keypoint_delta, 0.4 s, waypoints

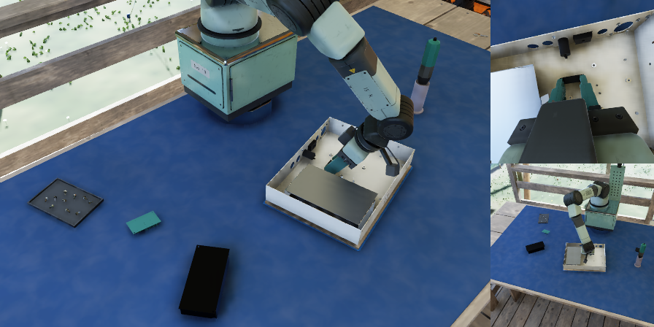R 217 797 864, -41 86 29, 57 -1 82, 31. Camera 830, 0 68 74, 100 0 0

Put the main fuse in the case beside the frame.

R500500500493500491507500509
